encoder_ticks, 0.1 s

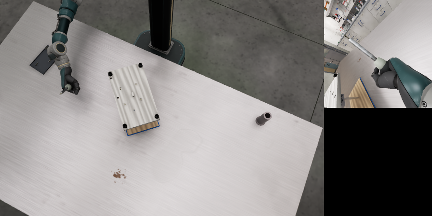R joints 28 32 -31 81 84 -40 50, 627 -63 106, 3 97 -25, 91 -13 -40, 0, tips 35 64 102, 20 38 67, 5 37 67, -9 33 62, -22 32 59. Torso joints 694. Base. Camera 885 477 1310, -28 -13 -95, -44 90 1
2368,2417,1694,2974,3007,1588,2622,0,35,64,102,20,38,67,5,37,67,-9,33,62,-22,32,59,694,0,0,2048

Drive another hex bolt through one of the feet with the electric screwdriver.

2413,2394,1654,2970,2937,1598,2558,0,35,65,101,21,44,58,5,44,60,-10,41,55,-22,42,49,694,0,0,2048
